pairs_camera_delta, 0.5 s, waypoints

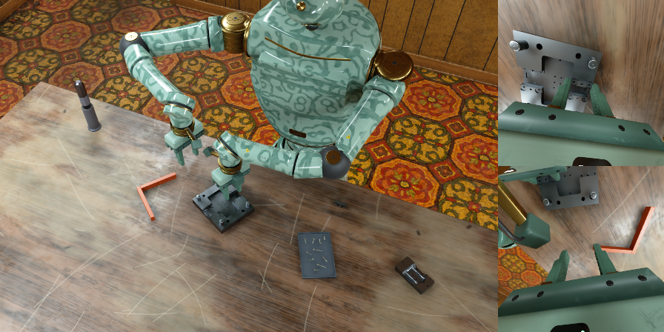R -186 -30 1524, 2 63 77, -70 56 -44, 47. L -52 80 1549, 1 64 77, 77 -49 40, 38. Base. Camera 1279, -2 -63 -77

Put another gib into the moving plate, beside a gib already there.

R: position x=+0 y=+0 z=+0 | L: position x=+1 y=+4 z=+4 grip=-38 | base forward=+0 left=+0 turn_left=+0.0
